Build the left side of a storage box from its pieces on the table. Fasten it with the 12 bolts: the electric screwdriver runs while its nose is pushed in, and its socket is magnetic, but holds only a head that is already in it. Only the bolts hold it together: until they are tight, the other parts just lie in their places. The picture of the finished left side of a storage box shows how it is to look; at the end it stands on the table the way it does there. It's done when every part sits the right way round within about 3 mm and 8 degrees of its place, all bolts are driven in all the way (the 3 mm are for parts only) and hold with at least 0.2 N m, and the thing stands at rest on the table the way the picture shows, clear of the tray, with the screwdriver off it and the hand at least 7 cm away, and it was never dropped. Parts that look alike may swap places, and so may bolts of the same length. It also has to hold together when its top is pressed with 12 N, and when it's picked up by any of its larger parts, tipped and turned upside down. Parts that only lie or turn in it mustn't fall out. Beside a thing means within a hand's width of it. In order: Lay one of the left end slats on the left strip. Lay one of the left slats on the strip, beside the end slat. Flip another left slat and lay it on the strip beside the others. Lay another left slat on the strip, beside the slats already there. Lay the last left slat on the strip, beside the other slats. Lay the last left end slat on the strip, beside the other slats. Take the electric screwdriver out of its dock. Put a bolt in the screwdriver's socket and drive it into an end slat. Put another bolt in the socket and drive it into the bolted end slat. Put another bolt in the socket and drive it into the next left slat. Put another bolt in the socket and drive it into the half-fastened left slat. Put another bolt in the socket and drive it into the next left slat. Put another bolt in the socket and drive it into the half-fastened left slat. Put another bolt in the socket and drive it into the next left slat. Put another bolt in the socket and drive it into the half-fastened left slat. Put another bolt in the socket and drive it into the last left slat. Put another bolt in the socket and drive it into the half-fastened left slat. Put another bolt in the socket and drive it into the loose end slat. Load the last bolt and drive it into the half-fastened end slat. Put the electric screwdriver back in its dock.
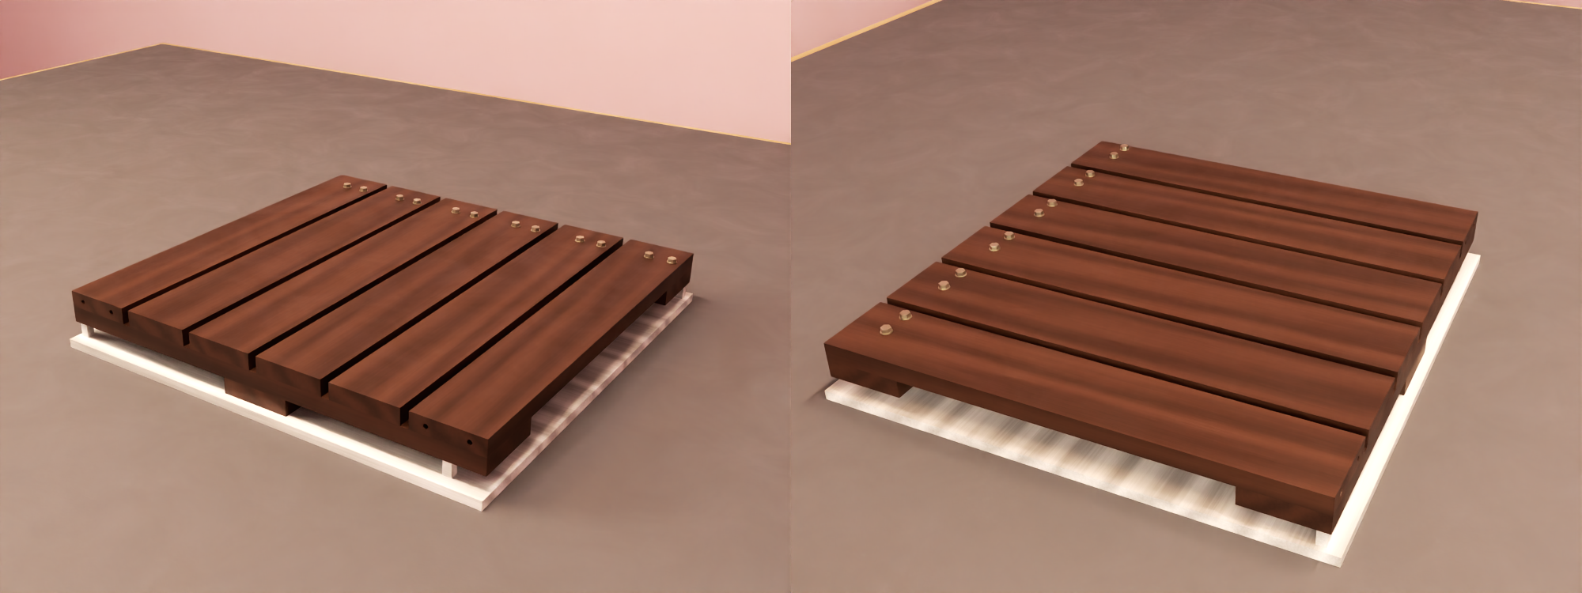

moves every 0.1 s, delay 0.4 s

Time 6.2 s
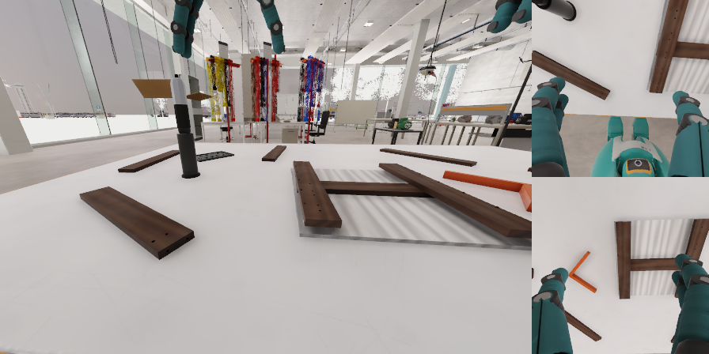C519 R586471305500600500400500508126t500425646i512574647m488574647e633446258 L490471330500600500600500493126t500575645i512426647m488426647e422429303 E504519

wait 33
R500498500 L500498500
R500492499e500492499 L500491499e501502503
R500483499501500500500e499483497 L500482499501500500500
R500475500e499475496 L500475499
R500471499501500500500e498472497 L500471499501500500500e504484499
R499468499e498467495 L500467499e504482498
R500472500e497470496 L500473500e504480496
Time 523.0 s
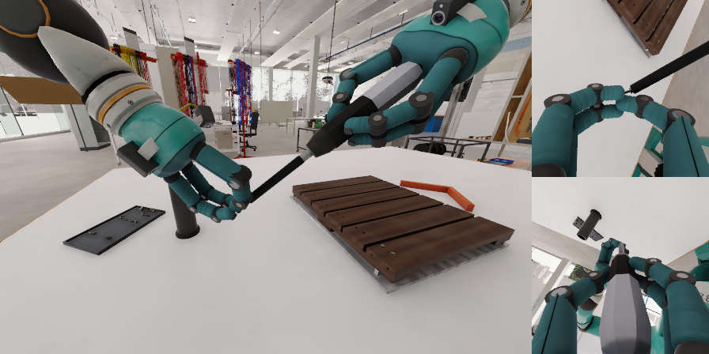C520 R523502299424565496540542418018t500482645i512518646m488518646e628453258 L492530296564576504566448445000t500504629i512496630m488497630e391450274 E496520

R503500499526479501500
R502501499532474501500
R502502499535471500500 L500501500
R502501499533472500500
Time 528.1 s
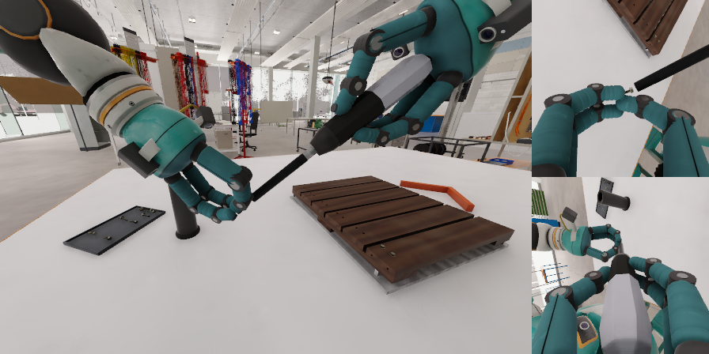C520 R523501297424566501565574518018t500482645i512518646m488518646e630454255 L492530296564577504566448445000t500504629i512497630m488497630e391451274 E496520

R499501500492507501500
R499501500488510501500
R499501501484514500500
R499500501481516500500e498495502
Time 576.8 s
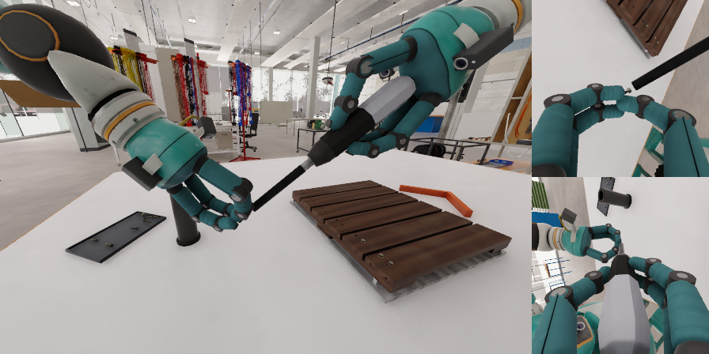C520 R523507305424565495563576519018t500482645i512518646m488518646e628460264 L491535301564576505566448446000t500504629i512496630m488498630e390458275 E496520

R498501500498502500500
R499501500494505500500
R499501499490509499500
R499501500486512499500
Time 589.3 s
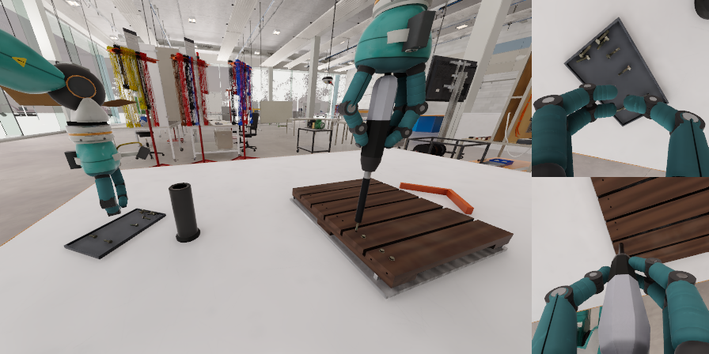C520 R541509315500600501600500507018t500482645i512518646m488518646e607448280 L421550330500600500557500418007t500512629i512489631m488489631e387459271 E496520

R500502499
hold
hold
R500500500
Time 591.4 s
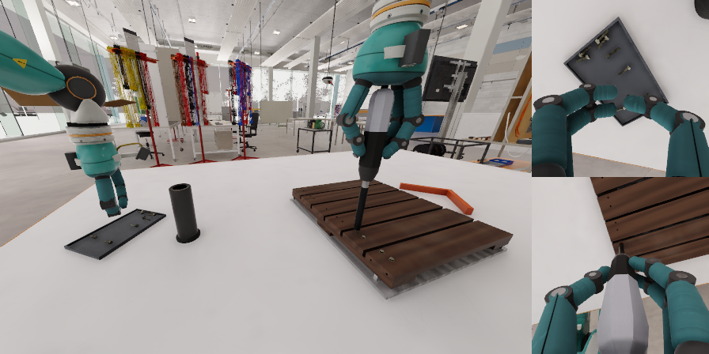C520 R543515317500600501600500508020t500481645i512518646m488518646e610451283 L423552331500600500558500418007t500512629i512489631m488489631e390461272 E496520

R501502499t500523490i500482493m500482493
Rt500528485i500477490m500477490
Rt500526486i500479491m500478491
R501502500t500525487i500479492
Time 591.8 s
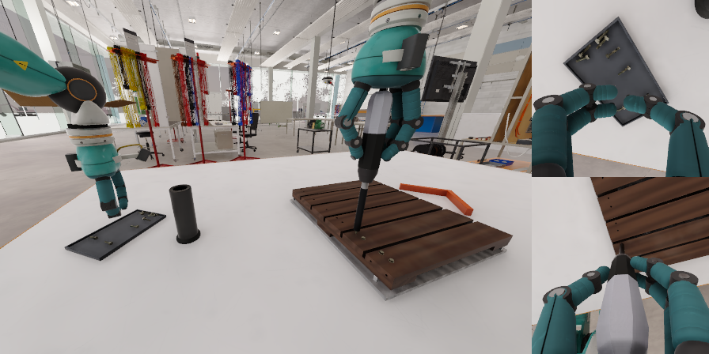C520 R543515317500600501600500508023t500480645i512520646m488520647e610452283 L423553331500600500558500418007t500512629i512489631m488489631e390462272 E496520

R501503500m500479492
R501504500t500525488
R501505500i500480492
R501505500
R500505500t500524488
R500505499
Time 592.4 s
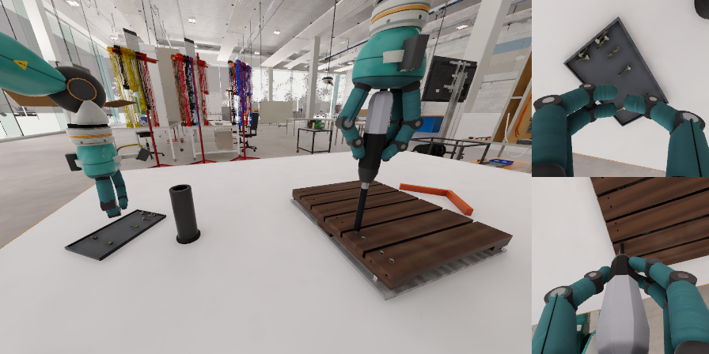C520 R543516317500600501600500508019t500482644i512518646m488518646e610452283 L423552331500600500558500418007t500512629i512489631m488489631e390462272 E496520

R501505499
R501505499
hold
R501505500
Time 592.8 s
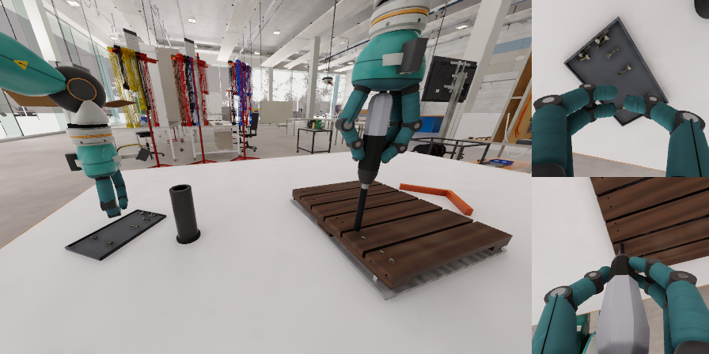C520 R543516317500600501600500508019t500482644i512518646m488518646e610452283 L423552331500600500558500418007t500512629i512489631m488489631e390462272 E496520

hold
R500506500i500480493
hold
R501506499
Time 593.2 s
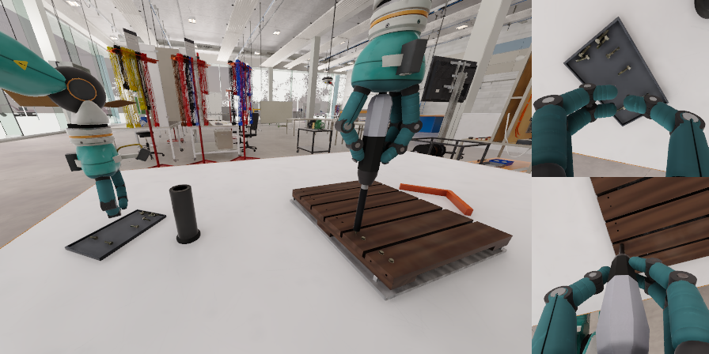C520 R543517317500600502600500508019t500482644i512518646m488518646e610452283 L423552331500600500558500418007t500512629i512489631m488489631e390462272 E496520

hold
Rm500480492
hold
R501507499i500481493
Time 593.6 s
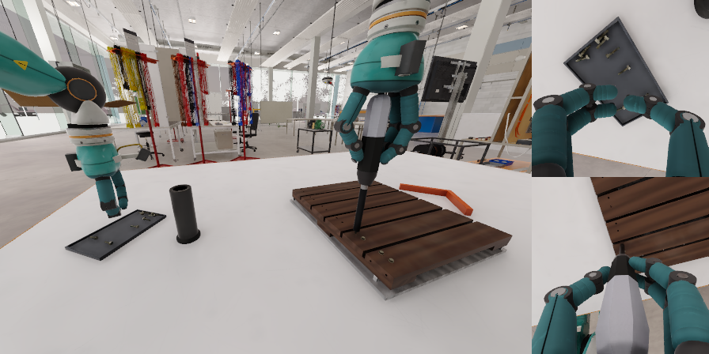C520 R543517317500600502600500508019t500482644i512518646m488518646e610452284 L423552331500600500558500418007t500512629i512489631m488489631e390462272 E496520

hold
Rt500523489
R501507500
hold
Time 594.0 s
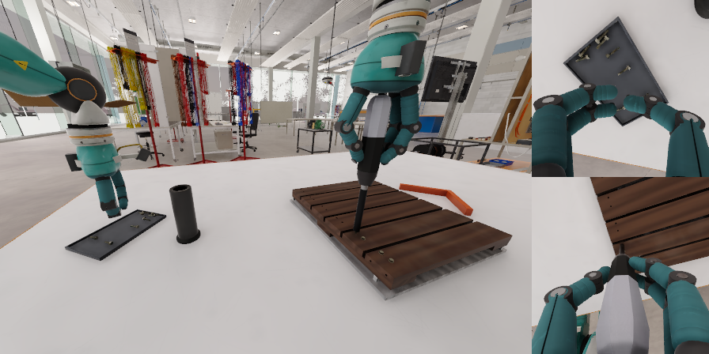C520 R543517317500600502600500508019t500482644i512518646m488518646e610452283 L423552331500600500558500418007t500512629i512489631m488489631e390462272 E496520

hold
R502507499
hold
R501507500
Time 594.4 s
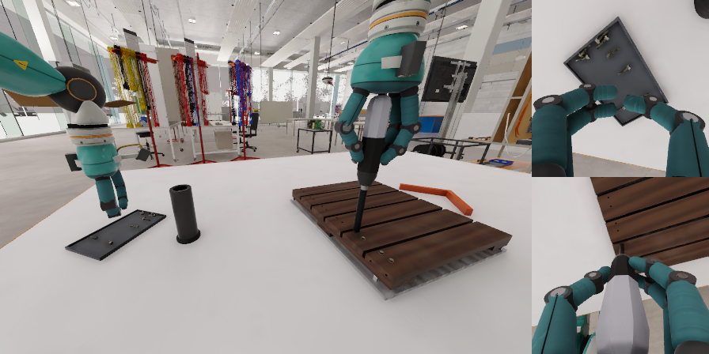C520 R543517317500600502600500508019t500482644i512518646m488518646e610452284 L423552331500600500558500418007t500512629i512489631m488489631e390462272 E496520

R501508500
hold
hold
hold
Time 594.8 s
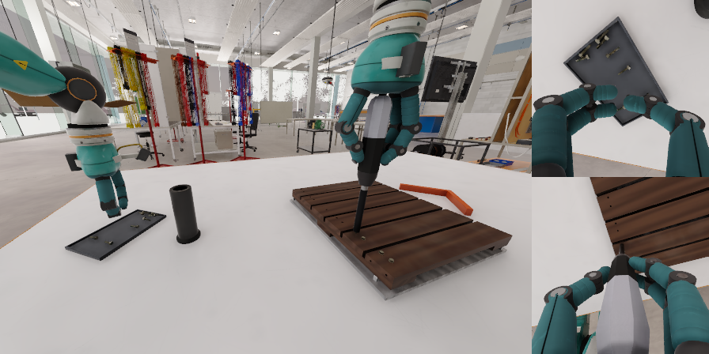C520 R543517317500600502600500508019t500482644i512518646m488518646e610452283 L423552331500600500558500418007t500512629i512489631m488489631e390462272 E496520

hold
hold
R501508500
hold
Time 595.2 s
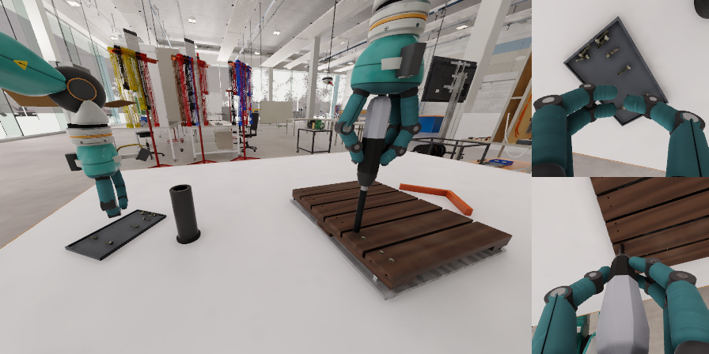C520 R543517317500600502600500508019t500482644i512518646m488518646e610453284 L423552331500600500558500418007t500512629i512489631m488489631e390462272 E496520

R501509499
hold
R501509500
hold
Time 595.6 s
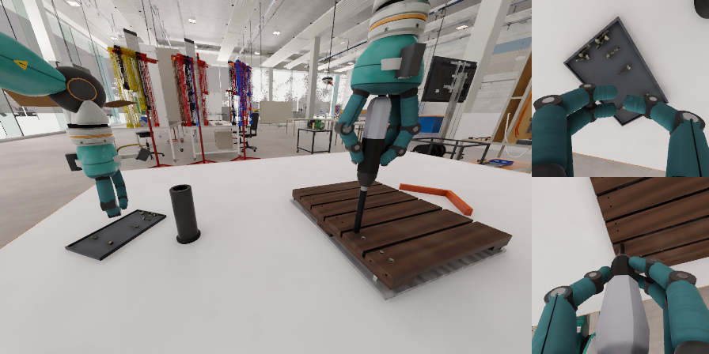C520 R543517317500600502600500508019t500482644i512518646m488518646e610453284 L423552331500600500558500418007t500512629i512489631m488489631e390462272 E496520

hold
R502509499
hold
R501510499
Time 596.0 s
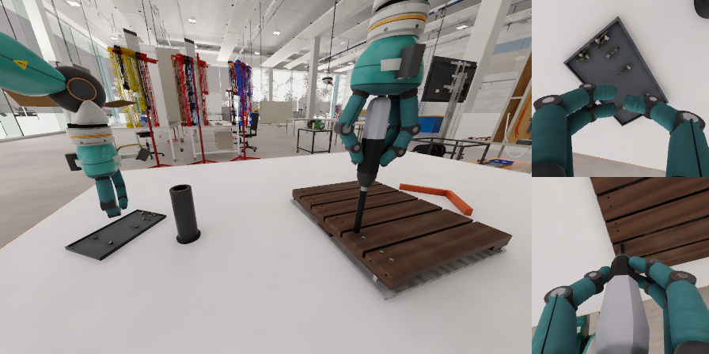C520 R543518317500600502600500508019t500482644i512518646m488518646e610453284 L423552331500600500558500418007t500512629i512489631m488489631e390462272 E496520

hold
hold
hold
R501510500
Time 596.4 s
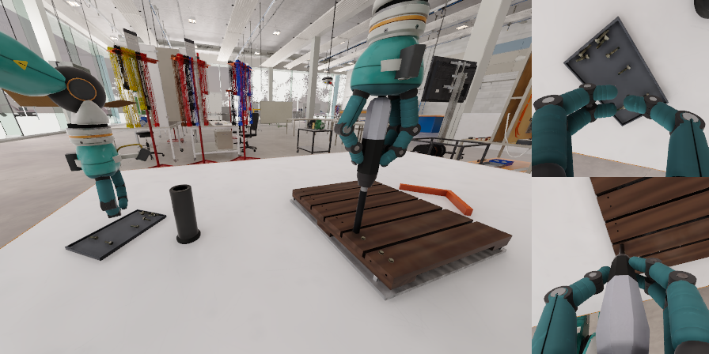C520 R543518317500600502600500508019t500482644i512518646m488518646e610453284 L423552331500600500558500418007t500512629i512489631m488489631e390462272 E496520

hold
Rm500480493
R502510499
hold
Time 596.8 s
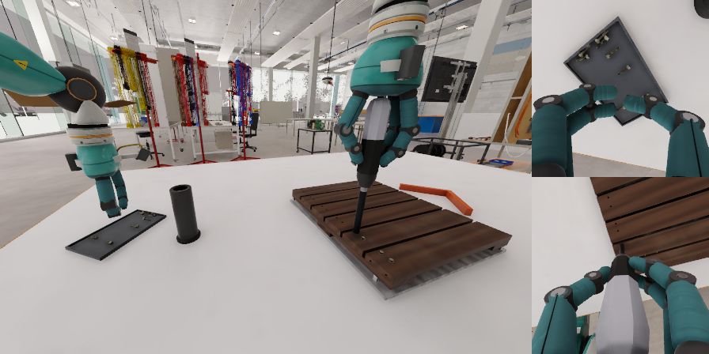C520 R543518317500600502600500508019t500482644i512518646m488518646e610453284 L423552331500600500558500418007t500512629i512489631m488489631e390462272 E496520

hold
R501510500
R501511500
hold
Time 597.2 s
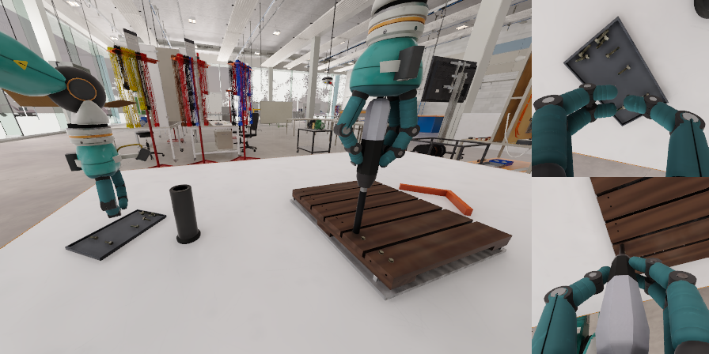C520 R543518317500600502600500508019t500482644i512518646m488518646e610453284 L423552331500600500558500418007t500512629i512489631m488489631e390462272 E496520

hold
Rm500481493
hold
hold
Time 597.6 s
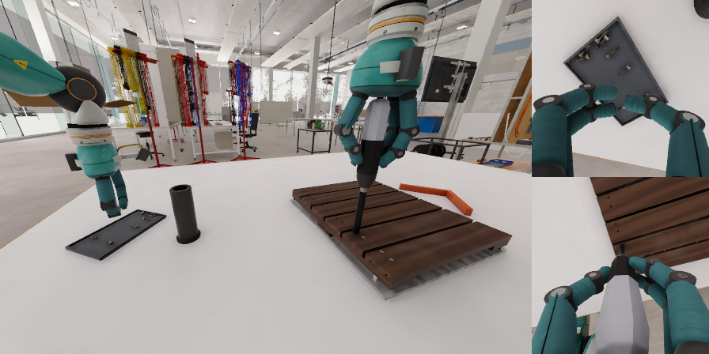C520 R543518317500600502600500508019t500482644i512518646m488518646e610453284 L423552331500600500558500418007t500512629i512489631m488489631e390462272 E496520

hold
hold
hold
hold
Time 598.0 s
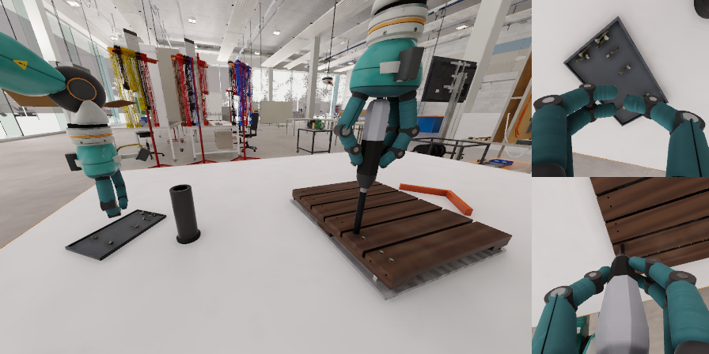C520 R543518317500600502600500508019t500482644i512518646m488519646e610453284 L423552331500600500558500418007t500512629i512489631m488489631e390462272 E496520

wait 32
R501510499 L500502501
R501508499 L501504501
R501505499 L503508502
R501501500 L504512503
R501494500t500527486i500478491m500478491 L504515503
